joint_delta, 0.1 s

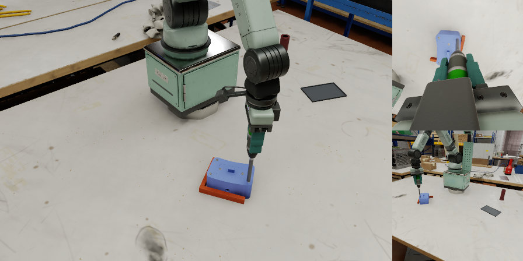R joints 19 34 3 109 -4 38 -66, 442 -157 208, -1 0 -100, 79 -61 0, 34. Camera 875 -688 816, -59 48 -65, 63 78 0

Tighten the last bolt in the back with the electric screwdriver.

R500504501504501490500466
